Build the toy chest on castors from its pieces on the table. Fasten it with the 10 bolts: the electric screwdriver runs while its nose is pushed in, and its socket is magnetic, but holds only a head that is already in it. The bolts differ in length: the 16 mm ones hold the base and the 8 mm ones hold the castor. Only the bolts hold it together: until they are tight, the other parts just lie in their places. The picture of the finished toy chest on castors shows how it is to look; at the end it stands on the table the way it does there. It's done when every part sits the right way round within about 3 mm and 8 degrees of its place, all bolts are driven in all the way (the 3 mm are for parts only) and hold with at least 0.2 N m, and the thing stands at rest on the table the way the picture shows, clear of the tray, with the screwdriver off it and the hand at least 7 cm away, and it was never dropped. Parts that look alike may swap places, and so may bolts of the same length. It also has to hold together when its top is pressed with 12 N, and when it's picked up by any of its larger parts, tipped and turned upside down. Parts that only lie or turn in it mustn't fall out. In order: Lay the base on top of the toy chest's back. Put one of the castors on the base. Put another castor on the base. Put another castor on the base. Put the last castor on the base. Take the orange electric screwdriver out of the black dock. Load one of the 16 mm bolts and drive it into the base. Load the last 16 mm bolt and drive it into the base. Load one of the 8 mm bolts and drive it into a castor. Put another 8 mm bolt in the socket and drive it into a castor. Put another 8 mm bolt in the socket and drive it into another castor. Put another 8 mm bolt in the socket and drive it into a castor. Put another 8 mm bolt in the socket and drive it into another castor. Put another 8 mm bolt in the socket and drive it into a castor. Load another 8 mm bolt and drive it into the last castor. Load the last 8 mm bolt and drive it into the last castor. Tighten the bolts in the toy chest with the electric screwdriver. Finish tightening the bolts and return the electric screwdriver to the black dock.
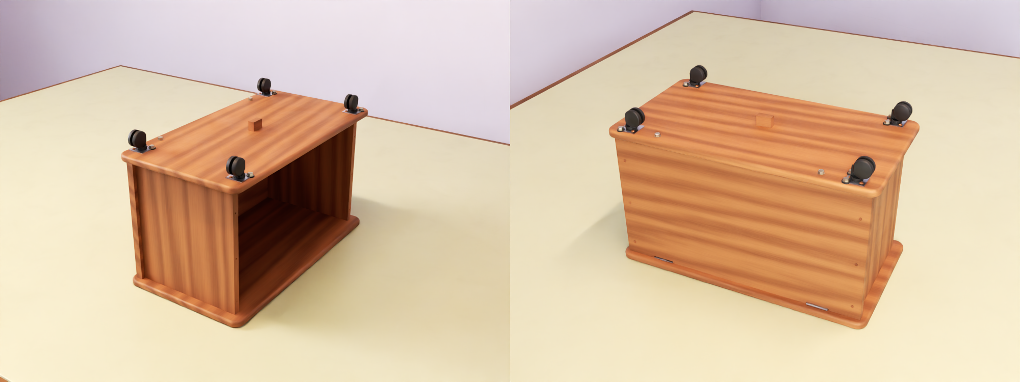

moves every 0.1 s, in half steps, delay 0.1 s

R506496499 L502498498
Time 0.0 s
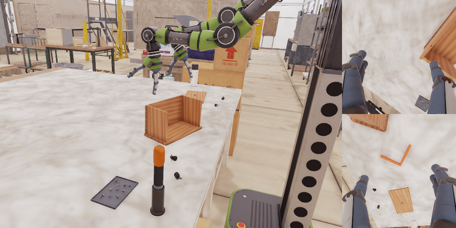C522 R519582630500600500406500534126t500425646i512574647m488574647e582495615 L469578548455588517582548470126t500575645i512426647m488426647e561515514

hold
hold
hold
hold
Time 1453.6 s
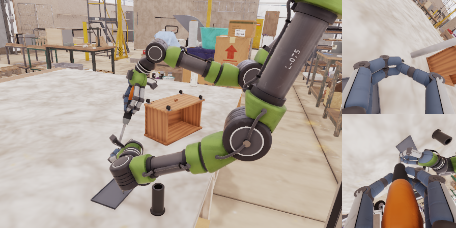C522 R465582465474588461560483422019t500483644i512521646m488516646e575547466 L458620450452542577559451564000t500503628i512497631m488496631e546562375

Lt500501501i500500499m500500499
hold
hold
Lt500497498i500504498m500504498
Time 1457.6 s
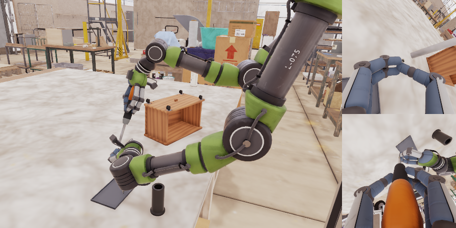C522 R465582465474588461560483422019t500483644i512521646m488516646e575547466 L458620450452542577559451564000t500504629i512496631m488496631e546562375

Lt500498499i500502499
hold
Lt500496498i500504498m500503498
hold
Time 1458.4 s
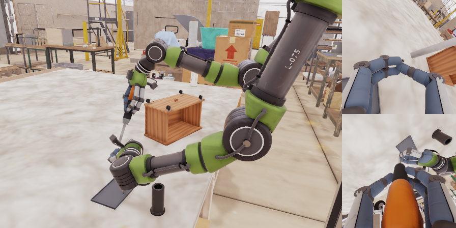C522 R465582465474588461560483422019t500483644i512521646m488516646e575547466 L458620450452542577559451564000t500504629i512496631m488496631e546562375

hold
Lm500503498
Lt500502501i500499500m500500499
hold
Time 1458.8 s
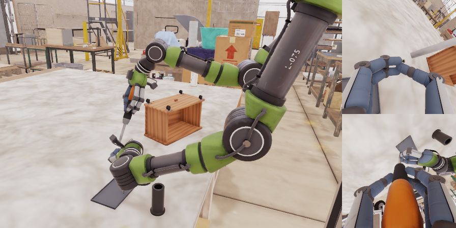C522 R465582465474588461560483422019t500483644i512521646m488516646e575547466 L458620450452542577559451564000t500503628i512497631m488497631e546562375

Lt500501501
Lt500499500i500501499m500501499
Lt500498499i500502499m500502499
Lt500499499
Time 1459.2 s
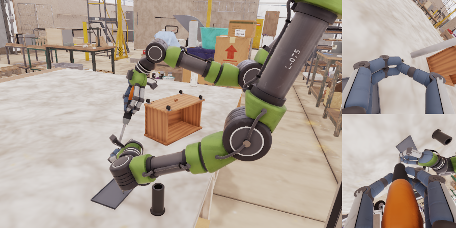C522 R465582465474588461560483422019t500483644i512521646m488516646e575547466 L458620450452542577559451564000t500504629i512496631m488496631e546562375

Lt500496498i500504498m500503498
hold
Lt500501501i500500499m500501500
hold
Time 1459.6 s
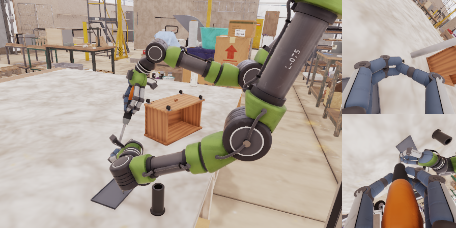C522 R465582465474588461560483422019t500483644i512521646m488516646e575547466 L458620450452542577559451564000t500503628i512497631m488496630e546562375

hold
Lt500496498i500504498m500503498
hold
hold
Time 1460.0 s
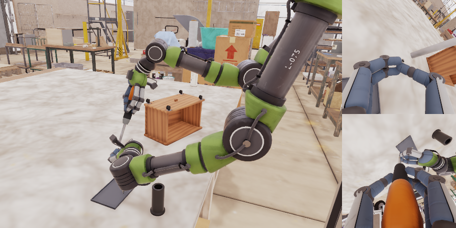C522 R465582465474588461560483422019t500483644i512521646m488516646e575547466 L458620450452542577559451564000t500503628i512496631m488496631e546562375

Lt500502501i500499500m500500499
hold
Li500500499m500501500
Lt500499500i500501499
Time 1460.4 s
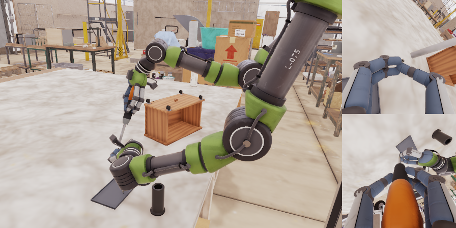C522 R465582465474588461560483422019t500483644i512521646m488516646e575547466 L458620450452542577559451564000t500504629i512496631m488496630e546562375

Lt500499499i500502499m500502499
hold
Lt500496498i500504498m500503498
hold
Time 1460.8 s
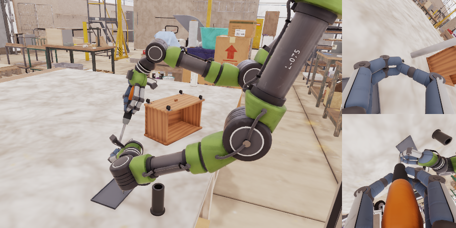C522 R465582465474588461560483422019t500483644i512521646m488516646e575547466 L458620450452542577559451564000t500504628i512496631m488496631e546562375

hold
Lt500501501i500500499m500501500
hold
hold
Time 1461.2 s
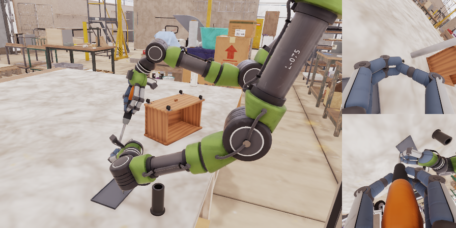C522 R465582465474588461560483422019t500483644i512521646m488516646e575547466 L458620450452542577559451564000t500503629i512496631m488496631e546562375

Lt500496498i500504498m500504498
Lt500496498
Lm500503498
Lt500502501i500499500m500499500
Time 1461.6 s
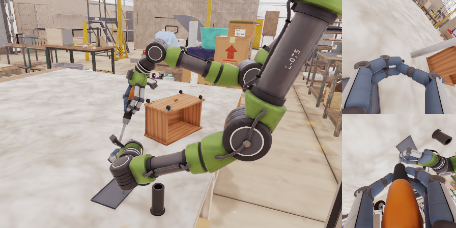C522 R465582465474588461560483422019t500483644i512521646m488516646e575547466 L458620450452542577559451564000t500503629i512497631m488496631e546562375

hold
hold
Li500501499m500502499
Lt500499500i500502499
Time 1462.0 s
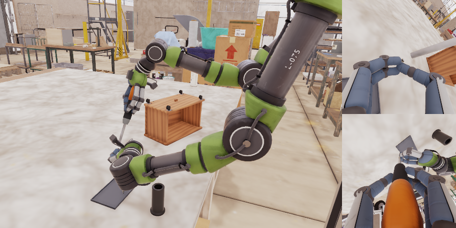C522 R465582465474588461560483422019t500483644i512521646m488516646e575547466 L458620450452542577559451564000t500504629i512495631m488495631e546562375

Lt500499499
Lt500494497i500506497m500505497
Lt500496498i500504498m500503498
hold
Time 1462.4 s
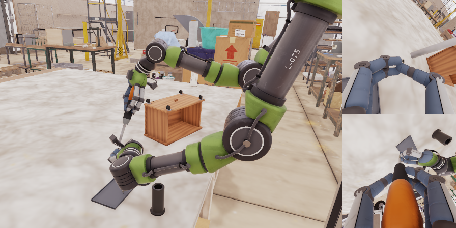C522 R465582465474588461560483422019t500483644i512521646m488516646e575547466 L458620450452542577559451564000t500503628i512497631m488496631e546562375

Lt500502501i500499500m500499500
R502498498502498500500
R501502496504496501500
R499504494506492499500 Lt500500499i500501499m500502499
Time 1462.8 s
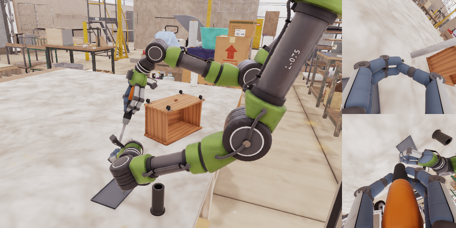C522 R465582465475589461561484422019t500483644i512521646m488516646e575547466 L458620450452542577559451564000t500504629i512496631m488495631e546562375

R500506492506492499500 Lt500499499
R500506492 Li500502499
R500506492504496501500 Li500502499m500502499
R501504494 L504496501t500494497i500505497m500505497
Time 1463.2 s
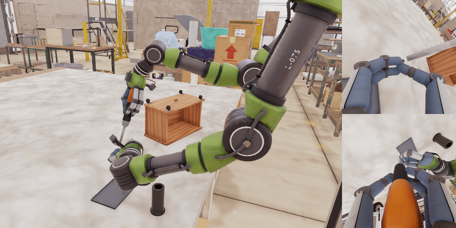C522 R464584463477590463564486424019t500483644i512521646m488516646e574546465 L457620450452542577559451564000t500504628i512496631m488496631e546562375

R503504496 Lt500496499i500503498m500503498
R504504499 Lt500501501i500500499m500501500
R502504498 Lm500499500
R502502500502494502500
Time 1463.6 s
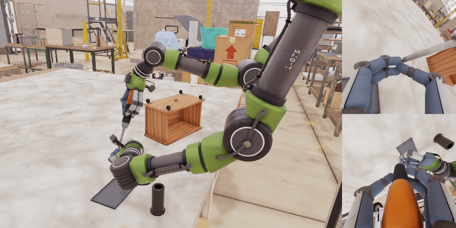C522 R464585462477590464564486425019t500483644i512521646m488516646e574546465 L458620450452542577559451564000t500503629i512496631m488496631e547562375

R500500502503484507500 Lm500501499
R500496502502494502500 Lt500499499i500502499m500502499
R500494502495520493500 Lt500494497i500506497m500505497
R500494498495520493500 Lt500499499i500503499m500502499
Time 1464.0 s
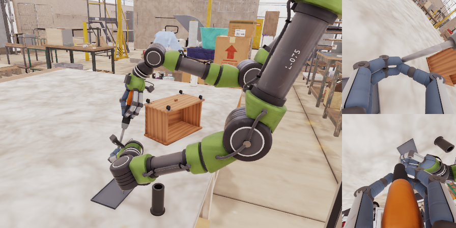C522 R464586463477590464567488427019t500483644i512521646m488516646e574547465 L458620450452542577559451564000t500504628i512496631m488496631e547562375

R503494496501492504500 Lt500496498i500505498m500504498
R504496499503486507500 Lt500497499i500504498m500503499
R507498503496510497500
R505498505495514495500 Lm500503498
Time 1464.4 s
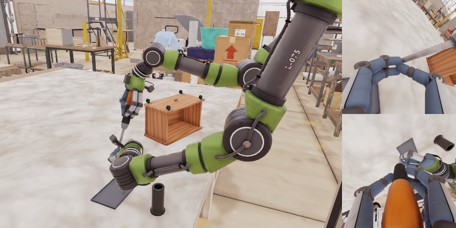C522 R464586462477590464567487426019t500483644i512521646m488516646e574546465 L458620450452542577559451564000t500503629i512496631m488496631e546562375

R501498504501492504500
R500498502 Lm500503498
R500498498500502500500
hold
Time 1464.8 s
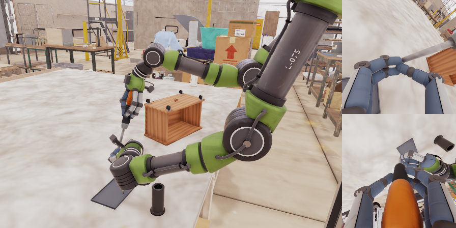C522 R463586463477590463567487427019t500483644i512521646m488516646e574546465 L458620450452542577559451564000t500503629i512496631m488496631e546562375

R503498496500504500500 Lt500497498m500504498
R503500496501492504500 Lt500496497i500505497
hold
Lm500504497
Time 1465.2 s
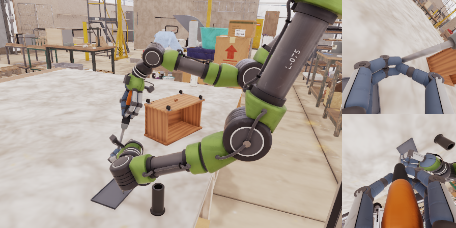C522 R463586462477590464566487426019t500483644i512521646m488516646e573546465 L458620449452542577559451564000t500502629i512496631m488496631e546562375

hold
R502498500500500502500
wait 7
Lm500504498
Lt500497499i500504498m500503499
L502496500t500498499
L502498500i500503498m500502499
L502500498t500499499
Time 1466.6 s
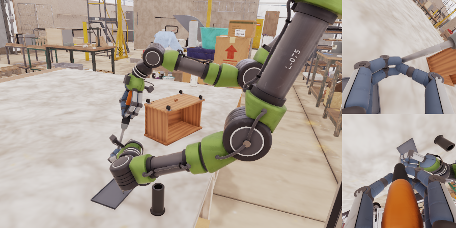C522 R463586462477590464567487426019t500483644i512521646m488516646e574546465 L458620450452542577559451564000t500502629i512496631m488496631e546562375

L503504496
L501508494
L501512494i500503499
L499512496
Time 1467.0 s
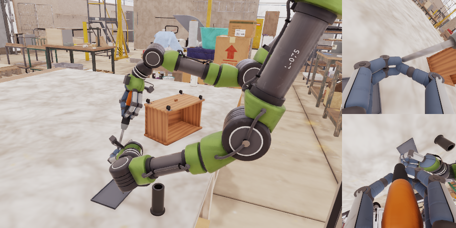C522 R463586462477590464567487426019t500483644i512521646m488516646e574546465 L457620449452542577559451564000t500503629i512496631m488496631e546562375

L499510496t500499500
L499508496
hold
L502502498
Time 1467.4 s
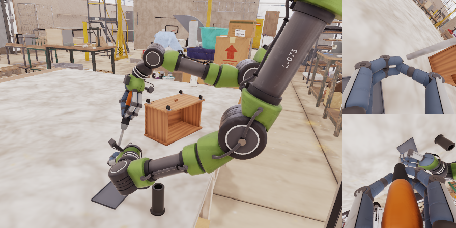C522 R463586462477590464567488426019t500483644i512521646m488516646e574546465 L457623448452542577559451564000t500503629i512497632m488496631e544561376

hold
hold
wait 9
R504492501
R502484500
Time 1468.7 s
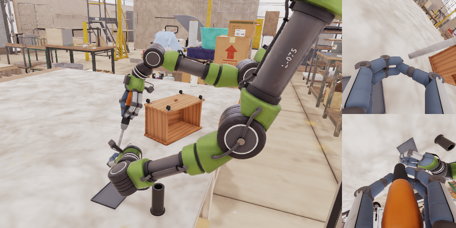C522 R463586462477590464567488426019t500483644i512521646m488516646e574546465 L457623448452542577559451564000t500503629i512497632m488496631e543561376

R502474502t500521490
R501468504
R503470507
hold
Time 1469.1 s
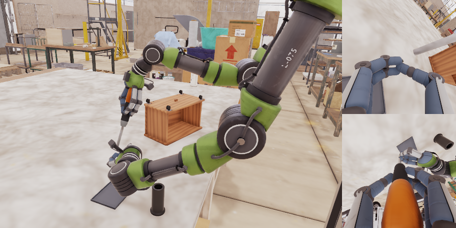C522 R463583462477590464567488426019t500483644i512521646m488516646e573546465 L457623448452542577559451564000t500503629i512497632m488496631e543561376

R504488503
hold
Rm500485494
R504496501
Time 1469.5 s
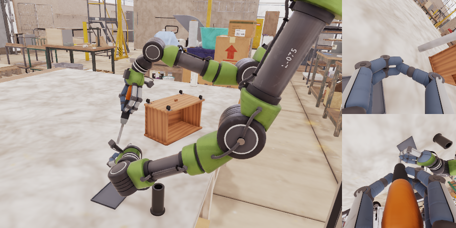C522 R463581463477590464567488426019t500483644i512521646m488516646e573545465 L457623448452542577559451564000t500503629i512497632m488496631e543561376

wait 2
L504496503t500498499
L503490505t500496497i500504497m500504497
L505482507t500495497i500505497m500505497
L507478507t500502500i500499499m500500499
L509480508m500499500
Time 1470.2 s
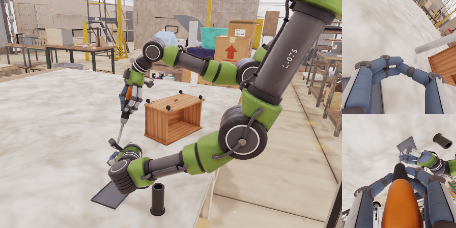C522 R463581463477590464567488426019t500483644i512521646m488516646e573545465 L457622449452542577559451564000t500503629i512497631m488497631e544561376

L507484505
Lt500495498i500504498m500504498
L504496503t500499499i500502499m500502499
Lt500496498i500504498m500504498
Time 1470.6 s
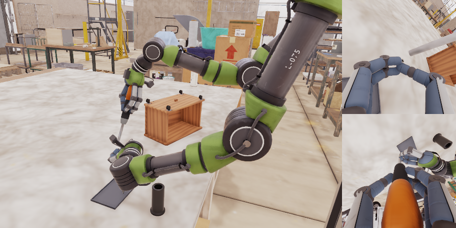C522 R463581463477590464567488426019t500483644i512521646m488516646e573545465 L458620449452543577559451564000t500503628i512497631m488496631e546562375

Lt500502501i500500499m500500499
Lt500501501
hold
Lt500496499i500504499m500504499
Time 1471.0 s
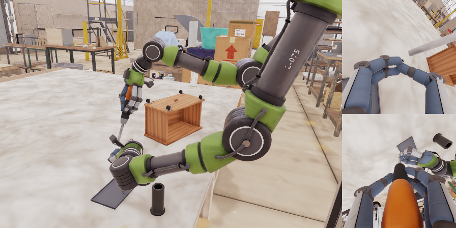C522 R463581463477590464567488426019t500483644i512521646m488516646e573545465 L457620450452542577559451564000t500504629i512496631m488496630e546562375

Li500504498
hold
Lt500502501i500499500m500500499
hold
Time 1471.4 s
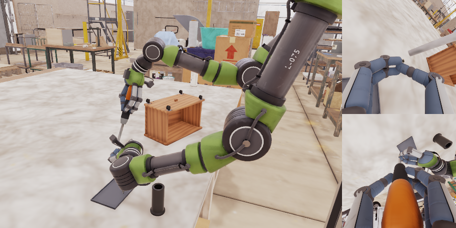C522 R463581463477590464567488426019t500483644i512521646m488516646e573545465 L457620450452542577559451564000t500503629i512497631m488496631e546562375

Lm500500499
Lt500501500i500500499
Li500501499
Lt500499499m500501499
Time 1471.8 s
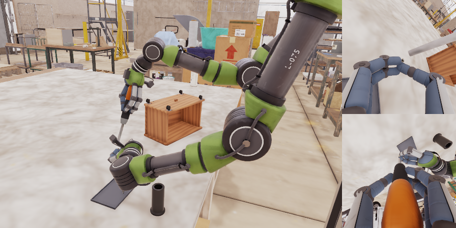C522 R463581463477590464567488426019t500483644i512521646m488516646e573545465 L457620450452542577559451564000t500504629i512496631m488496631e546562375

Li500502499m500502499
hold
hold
Lt500495498i500504498m500504498
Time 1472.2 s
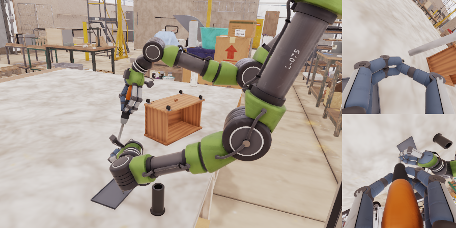C522 R463581463477590464567488426019t500483644i512521646m488516646e573545465 L457620450452542577559451564000t500504629i512496631m488496631e546562375

Lt500496498
Lm500503499
Lt500502501i500499500m500499500
hold
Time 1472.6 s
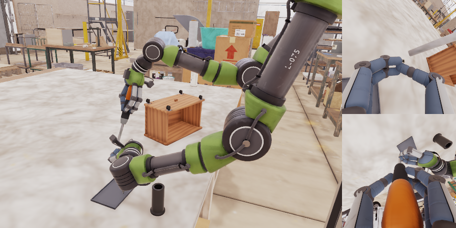C522 R463581463477590464567488426019t500483644i512521646m488516646e573545465 L457620450452542577559451564000t500503629i512497631m488496631e546562375

hold
Lt500500499i500501499m500502499
Lt500499499
Lt500498499i500502499
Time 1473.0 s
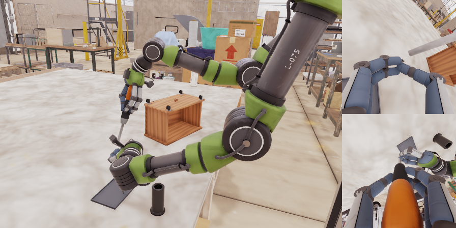C522 R463581463477590464567488426019t500483644i512521646m488516646e573545465 L457620450452542577559451564000t500504629i512496631m488496631e546562375

Li500502499m500502499
Lt500494498i500505498m500505498
Lt500496499i500504499m500503499
Lt500501501i500499500m500500499
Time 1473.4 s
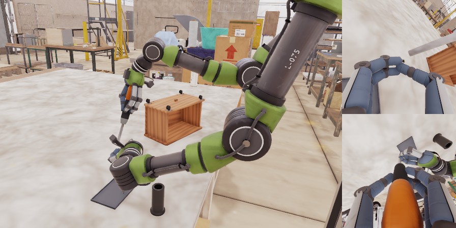C522 R463581463477590464567488426019t500483644i512521646m488516646e573545465 L457620450452542577559451564000t500503629i512497631m488497631e546562375

Lt500502501m500499500
hold
Lt500495497i500505497m500505498
Lt500500499i500501499m500502499
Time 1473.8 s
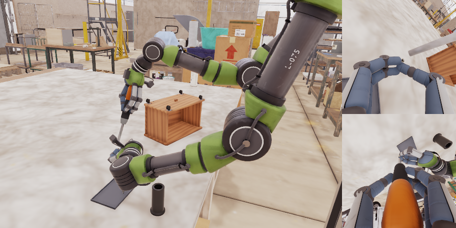C522 R463581463477590464567488426019t500483644i512521646m488516646e573545465 L457620450452542577559451564000t500504629i512496631m488495631e546562375

Lt500496498i500505498m500504498
Lt500502501i500499500m500500499
hold
hold
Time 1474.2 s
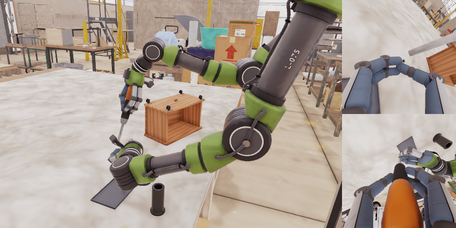C522 R463581463477590464567488426019t500483644i512521646m488516646e573545465 L457620450452542577559451564000t500504629i512497631m488496631e546562375

Lt500500499i500501499m500501500
Lt500498499m500502499
Li500502499
hold
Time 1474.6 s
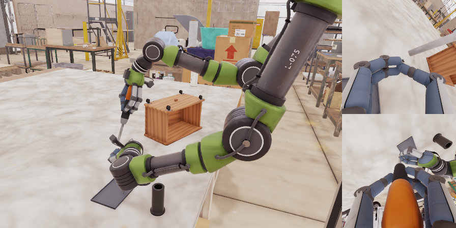C522 R463581463477590464567488426019t500483644i512521646m488516646e573545465 L457620450452542577559451564000t500504628i512496631m488496631e546562375

Lt500495498i500505498m500504498
Lt500496499i500504499
Lt500501501i500500499m500501500
Lt500502500i500499499m500499500
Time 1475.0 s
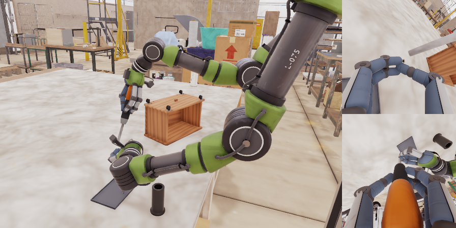C522 R463581463477590464567488426019t500483644i512521646m488516646e573545465 L457620450452542577559451564000t500503629i512497631m488496631e546562375

hold
Lt500496498i500504498m500504498
Lt500499499i500502499m500502499
Lt500496499i500504499m500504499
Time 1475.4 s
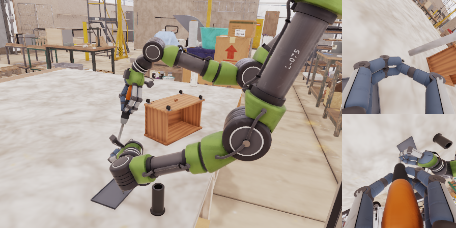C522 R463581463477590464567488426019t500483644i512521646m488516646e573545465 L457620450452542577559451564000t500503628i512497631m488496631e546562375

Lt500501501i500500499m500501500
hold
Lt500502501i500499500m500500499
Lt500496498i500504498m500503498
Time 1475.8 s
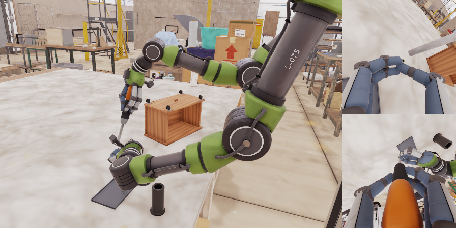C522 R463581463477590464567488426019t500483644i512521646m488516646e573545465 L457620450452542577559451564000t500504629i512496631m488496631e546562375

hold
hold
Lt500502501i500499500m500500499
hold
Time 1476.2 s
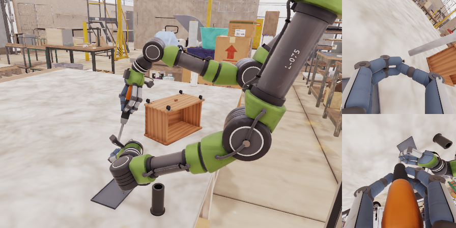C522 R463581463477590464567488426019t500483644i512521646m488516646e573545465 L457620450452542577559451564000t500503629i512497631m488496631e546562375

hold
Lt500500499i500501499m500501500
Lt500499499m500502499
Lt500498499i500502499
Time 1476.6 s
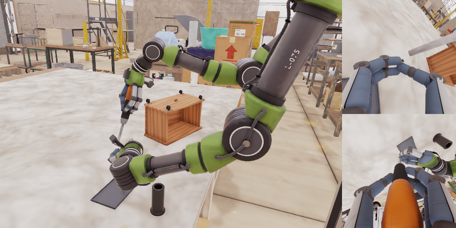C522 R463581463477590464567488426019t500483644i512521646m488516646e573545465 L457620450452542577559451564000t500504629i512496631m488496631e546562375

Li500502499m500502499
Lt500494497i500506497m500505497
Lt500496499i500504499m500504499
Lt500501501i500500499m500501500
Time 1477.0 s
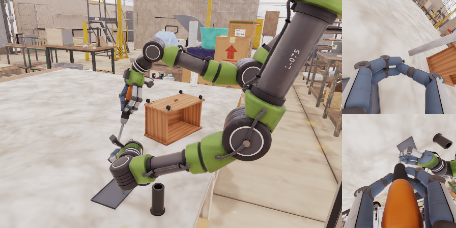C522 R463581463477590464567488426019t500483644i512521646m488516646e573545465 L457620450452542577559451564000t500503628i512497631m488497630e546562375

Lt500502501i500499500m500499500
hold
Lt500496498i500504498m500504498
Lt500500499i500501499m500501499
